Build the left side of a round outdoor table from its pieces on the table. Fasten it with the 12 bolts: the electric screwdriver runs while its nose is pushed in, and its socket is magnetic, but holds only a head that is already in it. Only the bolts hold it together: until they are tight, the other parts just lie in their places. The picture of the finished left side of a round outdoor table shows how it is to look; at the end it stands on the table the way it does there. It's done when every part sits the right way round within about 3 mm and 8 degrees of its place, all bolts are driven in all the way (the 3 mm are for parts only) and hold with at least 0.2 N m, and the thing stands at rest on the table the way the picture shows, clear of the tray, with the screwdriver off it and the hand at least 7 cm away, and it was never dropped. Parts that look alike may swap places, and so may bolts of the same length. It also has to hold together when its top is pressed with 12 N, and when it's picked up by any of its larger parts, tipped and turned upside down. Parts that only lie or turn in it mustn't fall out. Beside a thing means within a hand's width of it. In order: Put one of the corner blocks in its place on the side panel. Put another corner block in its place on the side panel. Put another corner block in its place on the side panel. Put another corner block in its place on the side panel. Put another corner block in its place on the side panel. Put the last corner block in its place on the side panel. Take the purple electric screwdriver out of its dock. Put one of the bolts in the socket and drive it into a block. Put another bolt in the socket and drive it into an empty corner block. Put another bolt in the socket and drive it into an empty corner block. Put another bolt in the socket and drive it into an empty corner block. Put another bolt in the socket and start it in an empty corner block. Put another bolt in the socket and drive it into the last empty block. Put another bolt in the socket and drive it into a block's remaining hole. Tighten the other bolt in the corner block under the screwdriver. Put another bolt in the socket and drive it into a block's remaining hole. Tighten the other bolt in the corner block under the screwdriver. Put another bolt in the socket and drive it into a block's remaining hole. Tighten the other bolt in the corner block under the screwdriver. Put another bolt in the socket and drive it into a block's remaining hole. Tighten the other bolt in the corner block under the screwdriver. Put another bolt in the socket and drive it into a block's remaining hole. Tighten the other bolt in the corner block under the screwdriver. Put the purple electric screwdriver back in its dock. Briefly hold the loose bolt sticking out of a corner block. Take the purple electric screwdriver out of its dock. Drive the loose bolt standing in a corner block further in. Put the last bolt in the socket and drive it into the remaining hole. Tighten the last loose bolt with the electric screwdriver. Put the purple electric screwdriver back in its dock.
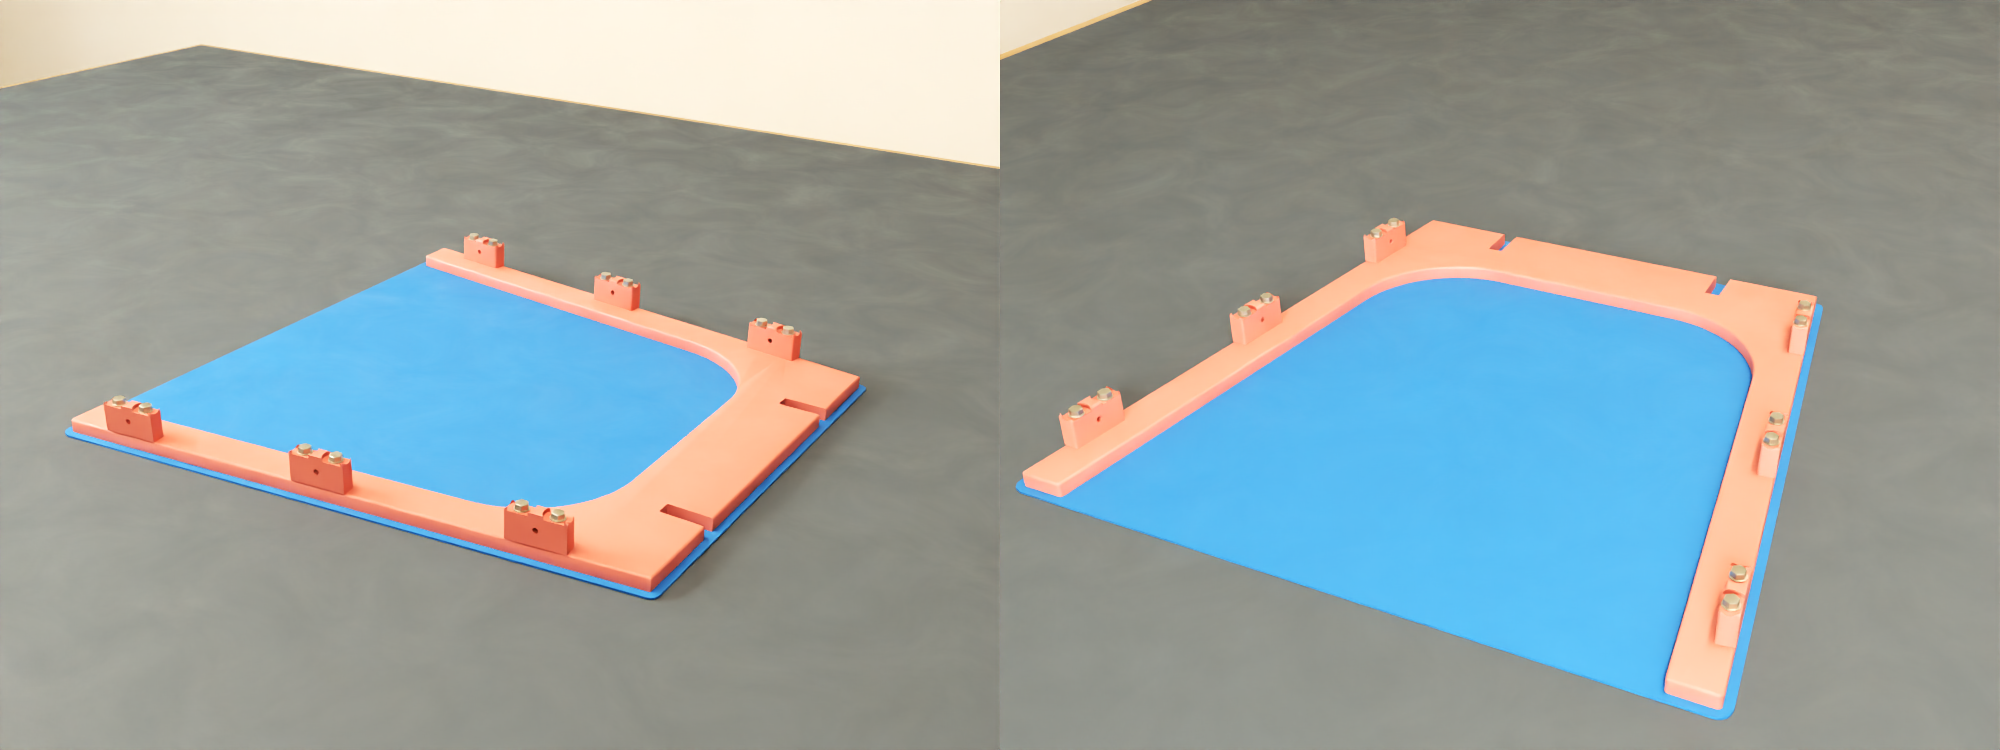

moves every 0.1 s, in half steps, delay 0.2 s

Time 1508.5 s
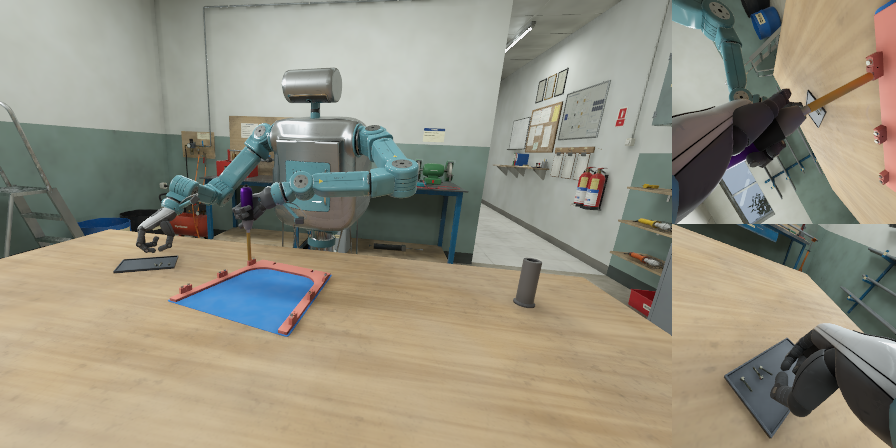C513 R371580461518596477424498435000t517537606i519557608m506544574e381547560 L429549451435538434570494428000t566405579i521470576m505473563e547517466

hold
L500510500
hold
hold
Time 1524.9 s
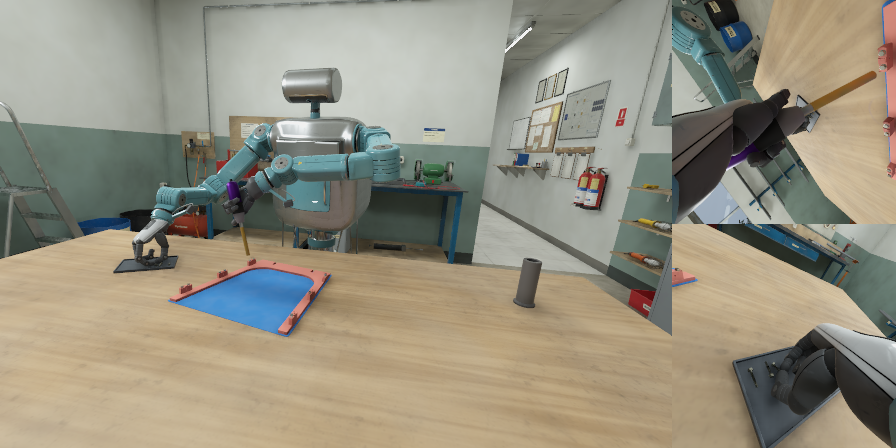C513 R371588456524596483447498415000t518540606i519554608m506544574e378545558 L421547455444542429566471431000t565404579i521470576m505473563e533507462

Rt501502498i501497498m500500498
R500504500t501504497i501495496m500500497
Rm500500497
Rm500500497
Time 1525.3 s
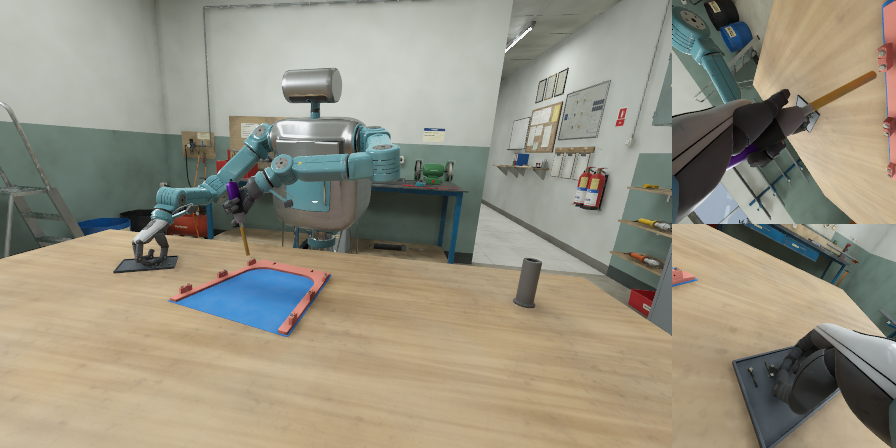C513 R371588456524596483447498415000t518540606i519553608m506544573e378545558 L421547455444542429566471431000t565404579i521470576m505473563e533507462

Rm500500497
Rm500500497
Rm500500497
Rm500500497
Rm500500497e514510496
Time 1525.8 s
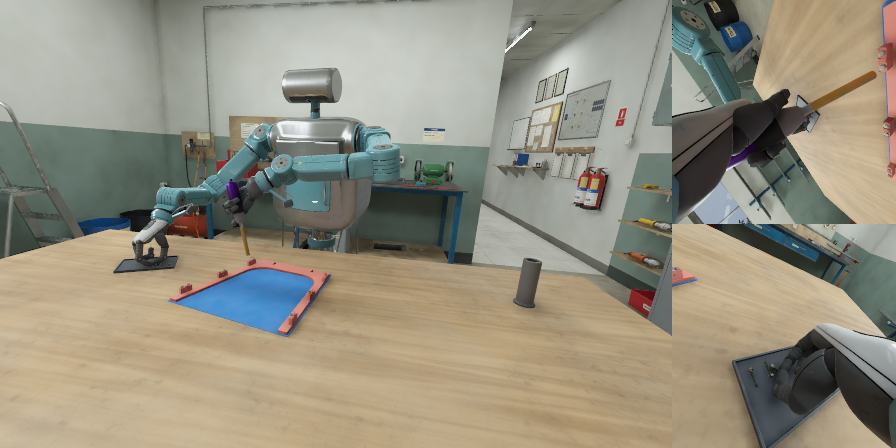C513 R371588456524596483447498415000t518540606i519553608m507544568e378545558 L421547455444542429566471431000t565404579i521470576m505473563e533507462

Rm500500497
R500500500m500500497
Rm500501498
R496498500m500501498
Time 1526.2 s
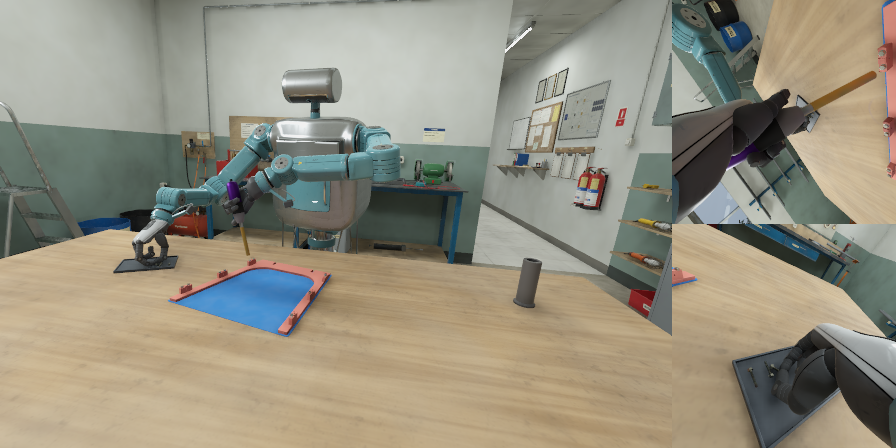C513 R371588456524596483447498415000t518540606i519553608m507544564e380546558 L421547455444542429566471431000t565404579i521470576m505473563e533507462

R490494498
R487494495499506498500
R485496496499516498500
R487496495500524500500
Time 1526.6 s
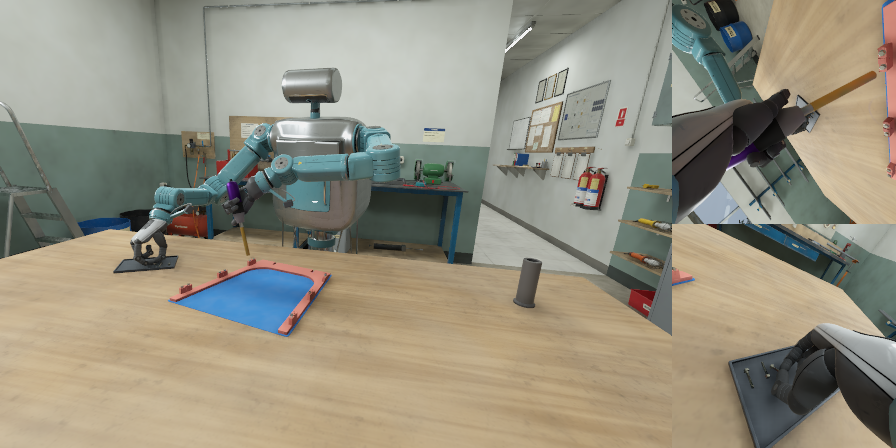C513 R369588456524596483446498416000t518540606i519553608m507545562e380545557 L421547455444542429566471431000t565404579i521470576m505473563e533507462

R488498497500530500500
R488500497500534500500
R488500497500534500500
R488500497500536500500
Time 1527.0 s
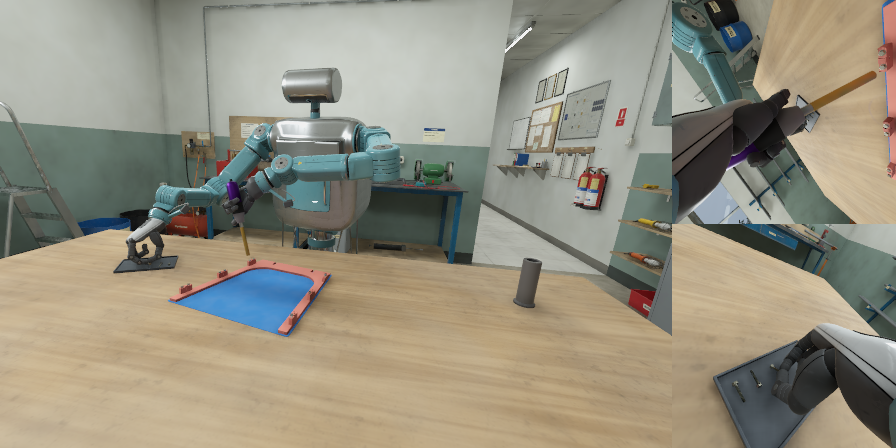C513 R366587455520595478429499429000t518540606i519553608m507545562e383547555 L421547455444542429566471431000t565404579i521470576m505473563e533507462

R488500499501536502500
R490500498501534502500
R490500498500532500500
R491502500500526500500
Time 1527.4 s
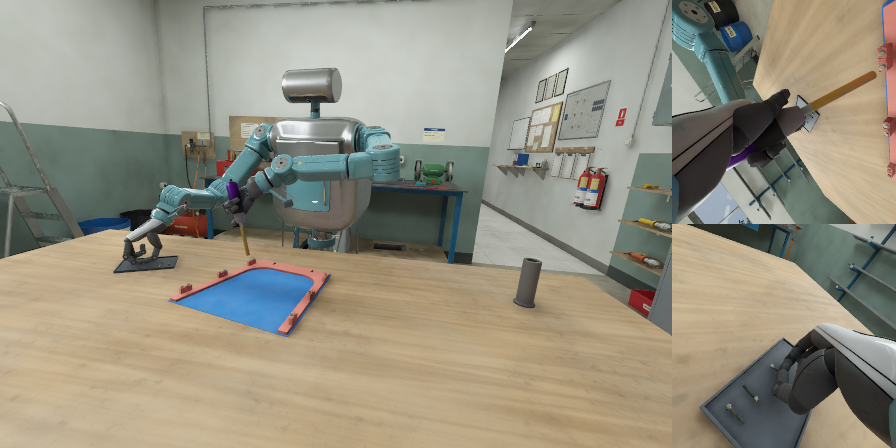C513 R363587454514596474413499450000t518540606i519553608m507545562e388548552 L421547455444542429566471431000t565404579i521470576m505473563e533507462

R495502498500516500500
R497502499
hold
hold
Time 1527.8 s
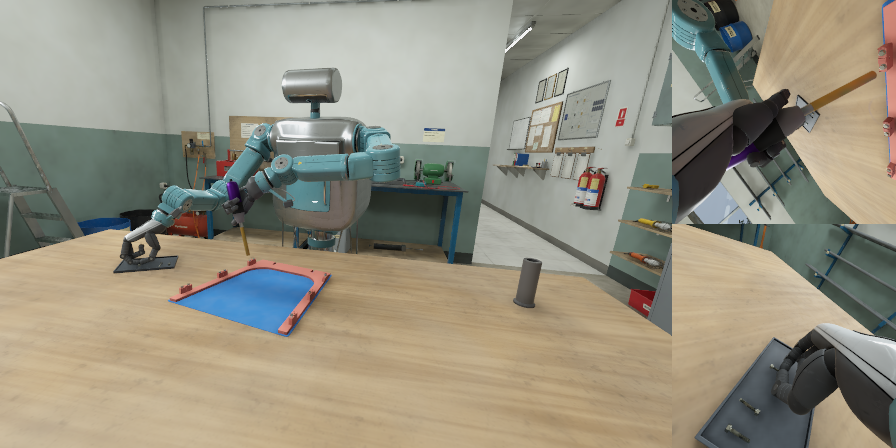C513 R362588454511595472408499462000t518540606i519553608m507545562e390548550 L421547455444542429566471431000t565404579i521470576m505473563e533507462

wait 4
R500502500
R500504500
R500506500501502502500
R500506500
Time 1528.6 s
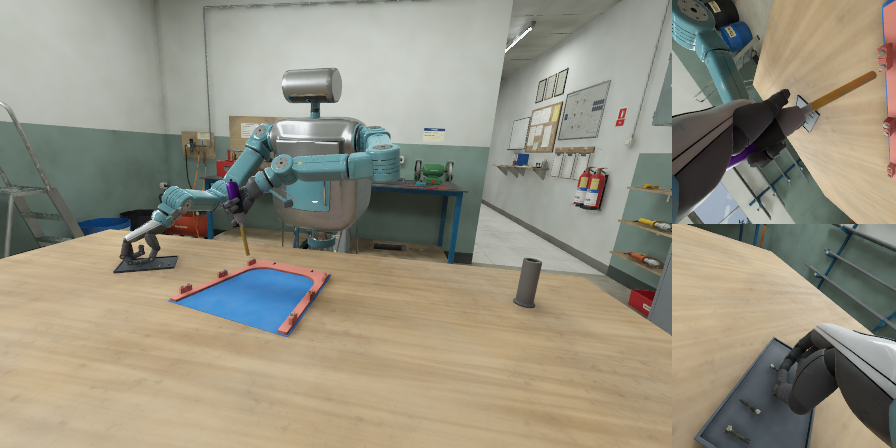C513 R362588454511595472408499462000t518540606i519553608m507545562e390548550 L421547455444542429566471431000t565404579i521470576m505473563e533507462

R500500500500500500500
hold
hold
R501500502
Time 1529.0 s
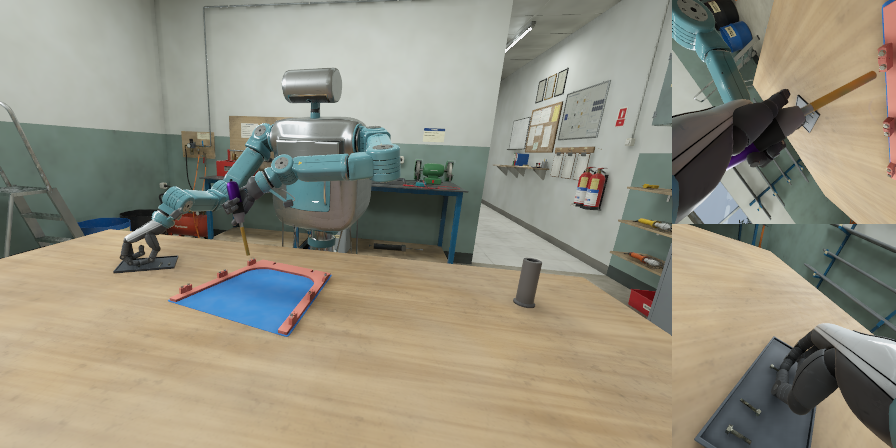C513 R362588454510596472407499462000t518540606i519553607m507545562e390548549 L421547455444542429566471431000t565404579i521470576m505473563e533507462

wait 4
Rt500502499i500498499
Rt500499500i500501500
hold
Rt500498500i500502500
Rt500497500i500502500
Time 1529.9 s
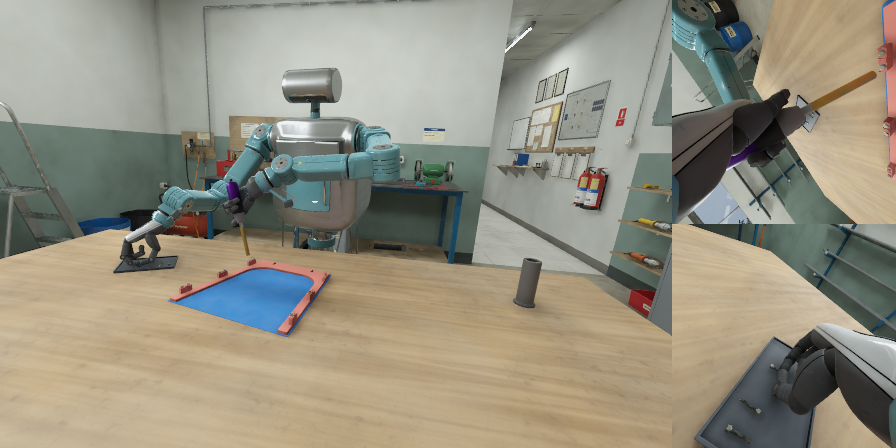C513 R362588454510596472407499462000t518540606i519553608m507545562e390548550 L421547455444542429566471431000t565404579i521470576m505473563e533507462

hold
hold
hold
hold
hold
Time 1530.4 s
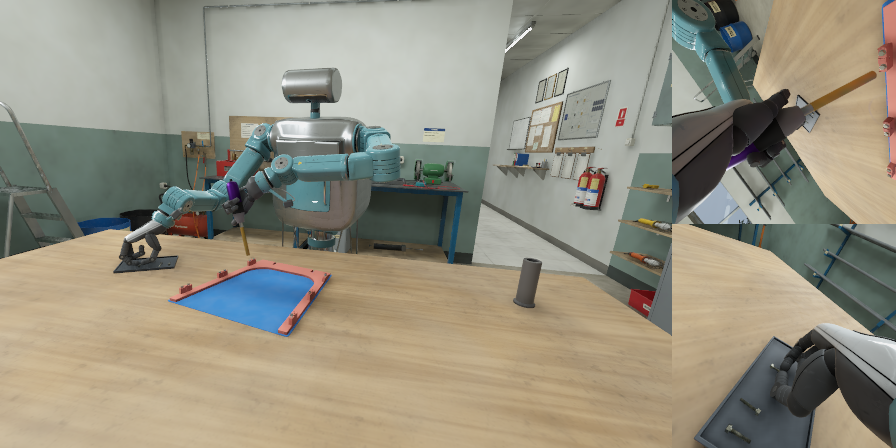C513 R362588454510596472407499462000t518537606i519555607m507545562e390548550 L421547455444542429566471431000t565404579i521470576m505473563e533507462

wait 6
Rt500500501
hold
R500496500 L500486500
R501492502 L500470500
R501480506i500501500m500499502 L500458500
R499468513m500499506 L498458501
R499464518m500500507 L498470501
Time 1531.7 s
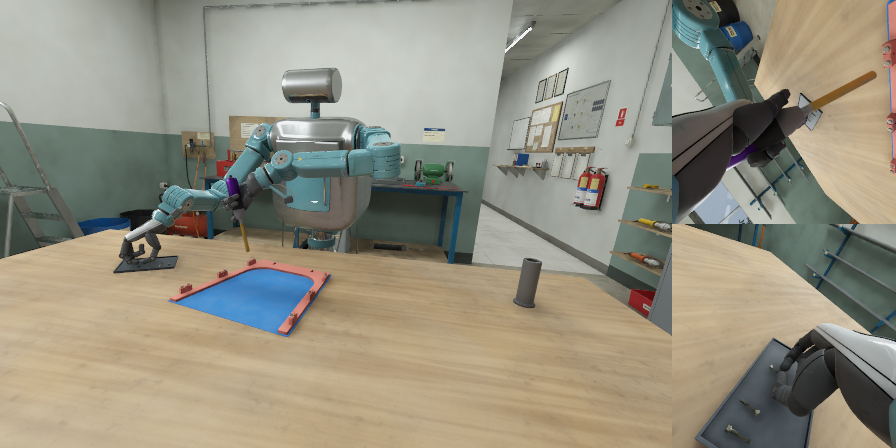C513 R362586454510596472407498462000t518537606i519556607m507545563e390548550 L421541455444542429566471431000t565404579i521470576m505473563e533504461

R500470520i500501500m500500506
R500482515m500500506 L501496502
R499492507
Rm499500503
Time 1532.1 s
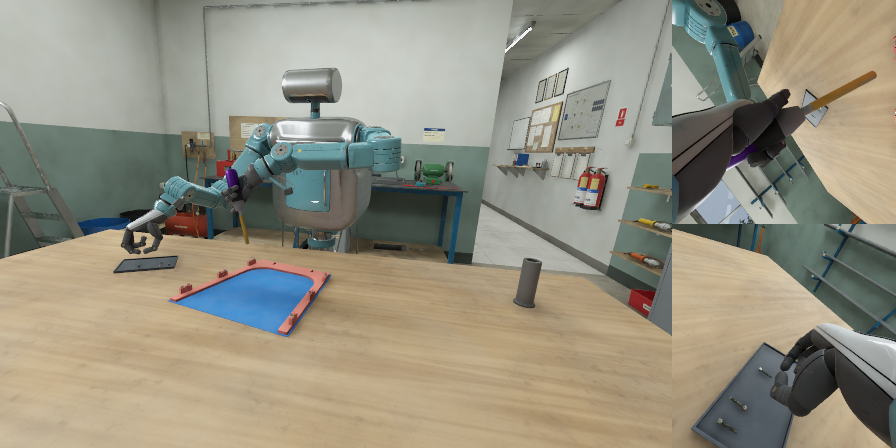C513 R362580458510596472407498462000t518537607i519557607m507544571e388549553 L421538455444542429566471431000t565404579i521470576m505473563e533501461

L500500500
Rm500500501
hold
hold
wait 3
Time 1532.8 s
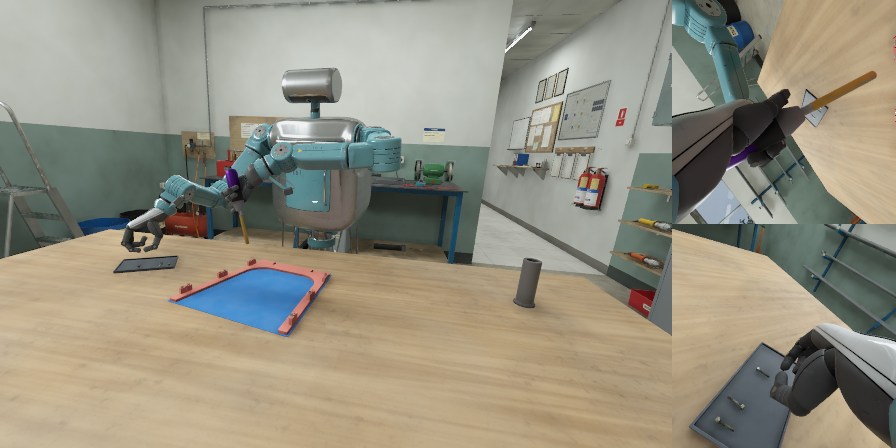C513 R362580458510596472407499462000t518537607i519557608m507544574e388549553 L421538455444542429566471431000t565404579i521470576m505473563e533501461

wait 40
R501502497
R501506493500504500500
R502512486501506502500
R505518476501508502500
R505524476500510500500
R503524481500508500500
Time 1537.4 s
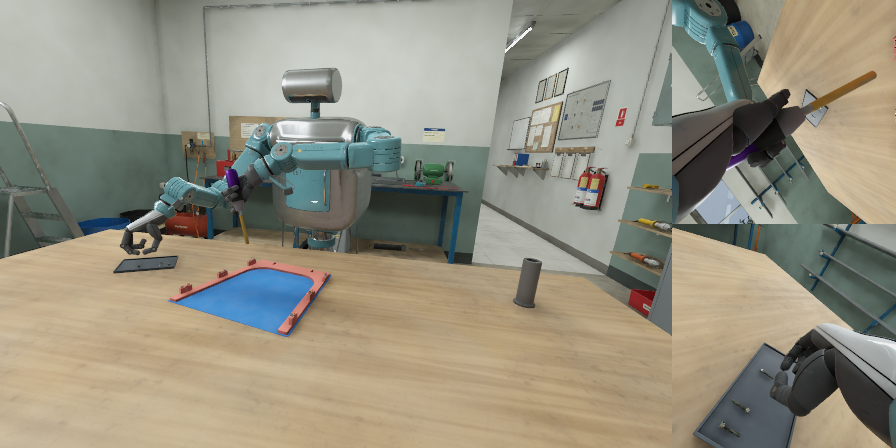C513 R362582455508596472406498466000t518537607i519557608m507544574e390548549 L421538455444542429566471431000t565404579i521470576m505473563e533501461

R500520489
R500512496500502500500
R500506500
hold
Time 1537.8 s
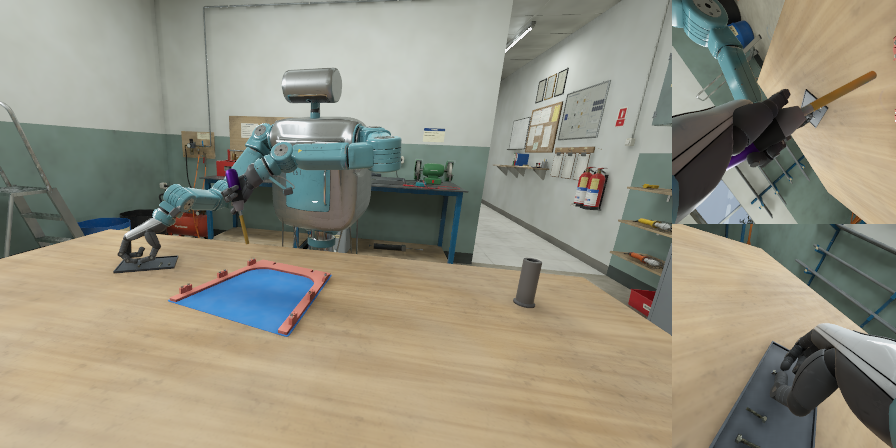C513 R362586452507596472405498470000t518537607i519557608m507544574e393547546 L421538455444542429566471431000t565404579i521470576m505473563e533501461

R500502500
hold
hold
hold
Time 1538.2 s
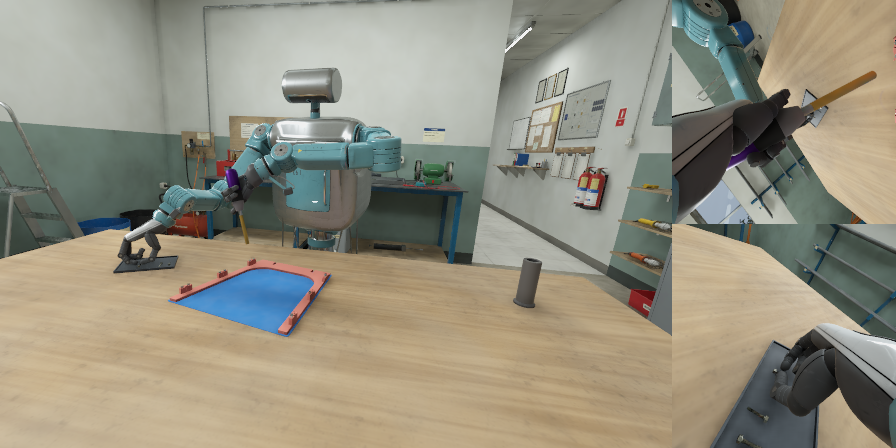C513 R362587452507596472405498470000t518537607i519557608m507544574e393547546 L421538455444542429566471431000t565404579i521470576m505473563e533501461

hold
R500502500
R500506500
R502506499e494498501
R502506499
R497506499e487494501
R500506500
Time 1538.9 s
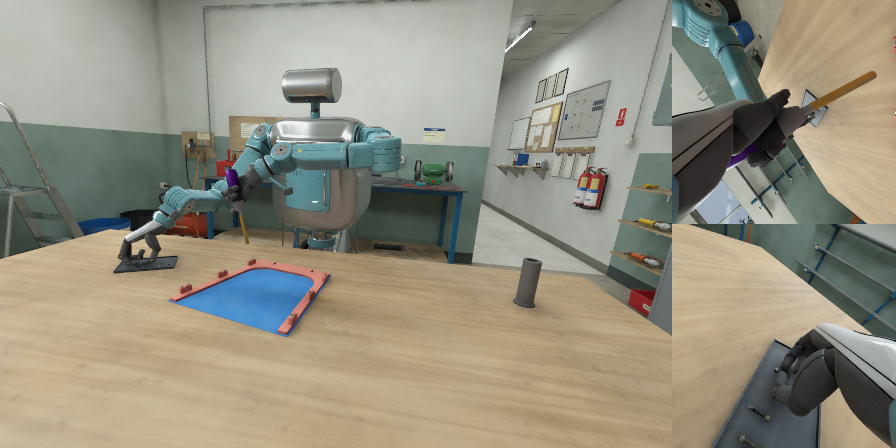C513 R362588452507596472405498470000t518537607i519557608m507544574e392547546 L421538455444542429566471431000t565404579i521470576m505473563e533501461

R500500500
Rt499499500
hold
hold
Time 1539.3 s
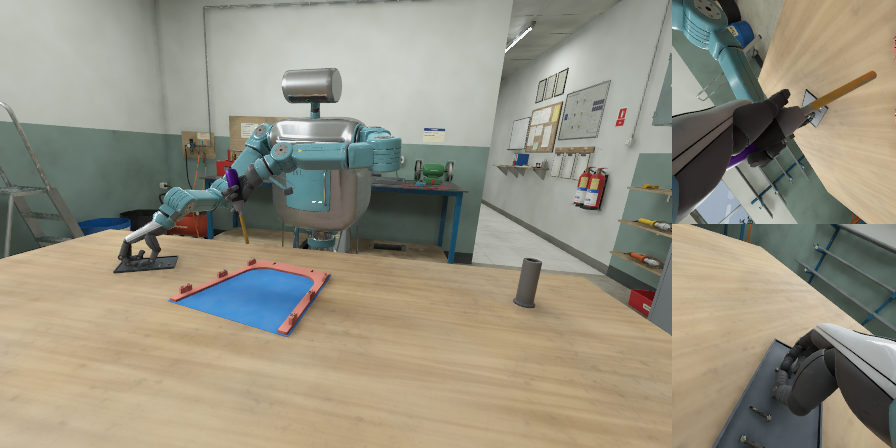C513 R362588452507596472405498470000t518537606i519557608m507544574e391547546 L421538455444542429566471431000t565404579i521470576m505473563e533501461

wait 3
Rt500500501
Rt500504500i500496500
hold
Rt500504500i500496500
R500502500t500503500i500496500
Rt500499500i500499500
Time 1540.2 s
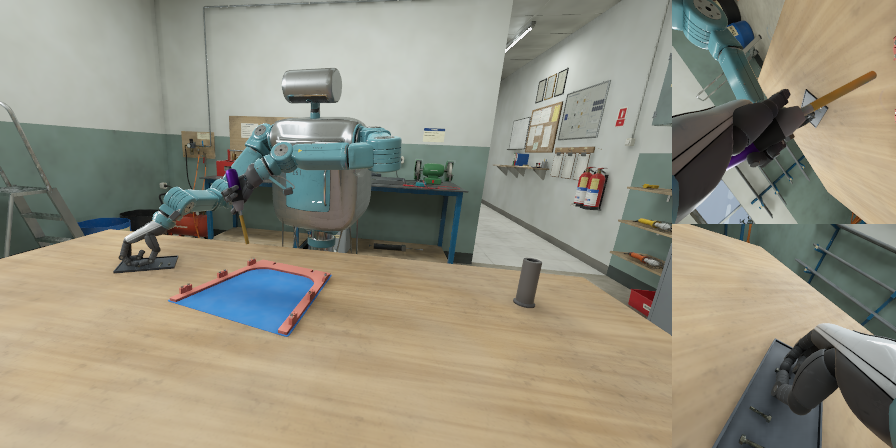C513 R362588452507596472405498470000t517540606i519554608m507544574e391547546 L421538455444542429566471431000t565404579i521470576m505473563e533501461

R501504502t501501498i501498498m500500499
Rt501502498i501497498m500500497
hold
Rt500503499m500500497
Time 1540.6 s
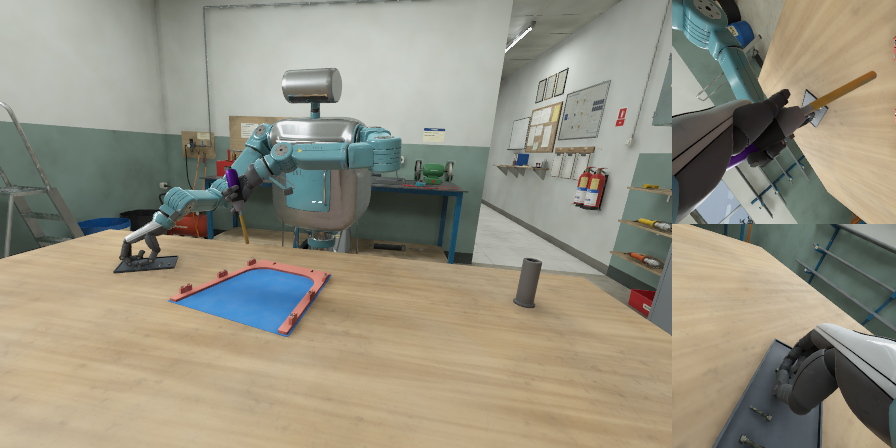C513 R362588452507596472405498470000t518540605i519553607m507544573e391547546 L421538455444542429566471431000t565404579i521470576m505473563e533501461

Rm500500497
Rm500500497
Rm500500497
hold
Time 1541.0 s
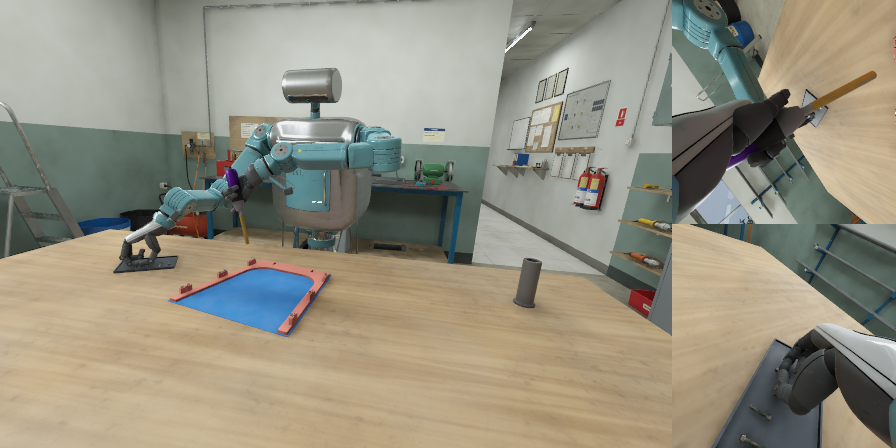C513 R362588452507596472405498470000t518540606i520553607m507544569e391547546 L421538455444542429566471431000t565404579i521470576m505473563e533501461

Re531514495
hold
R500500500
Re490496502
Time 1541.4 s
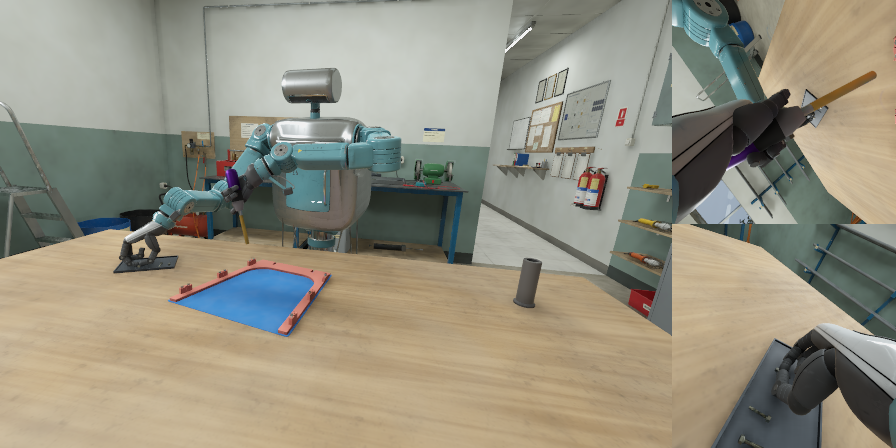C513 R363588452508596472405499470000t518540606i520553607m507544567e395548546 L421538455444542429566471431000t565404579i521470576m505473563e533501461

R498496501
R500492500e486494502
R501488497i500496498m500500499
R499484498t500504498m500500498
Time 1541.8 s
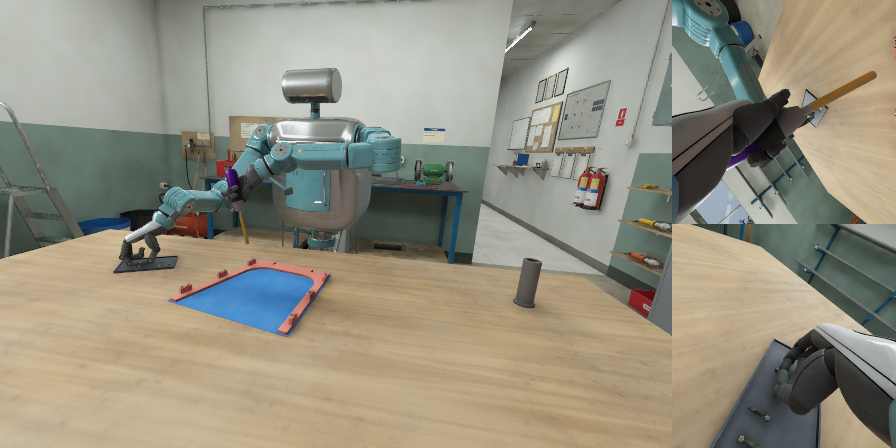C513 R362588452507596472405498470000t518540606i519553608m507544567e393548546 L421538455444542429566471431000t565404579i521470576m505473563e533501461

R500486500t501505498
R500490500i501495497m500501498
Rm500501498
Rt501505497m500501498
